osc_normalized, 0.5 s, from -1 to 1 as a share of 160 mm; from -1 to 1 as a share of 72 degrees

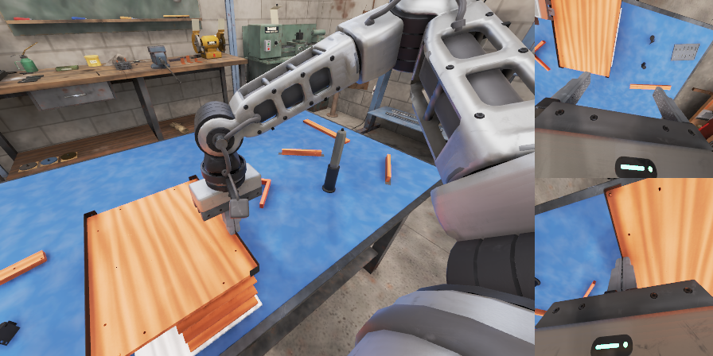R 373 -150 932, 1 0 -100, 1 100 0, 0. L 452 142 1229, 0 0 -100, 0 100 0, 110. Base. Head -35 38. Camera 111 -50 1267, 65 -45 -62, -57 -82 0

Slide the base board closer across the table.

[-0.005, 0.000, 0.000, 0.005, -0.001, 0.000, 0.59, 0.000, 0.000, 0.000, 0.000, 0.000, 0.000, -1.00, 0.000, 0.000, 0.000, 0.000, 0.000]
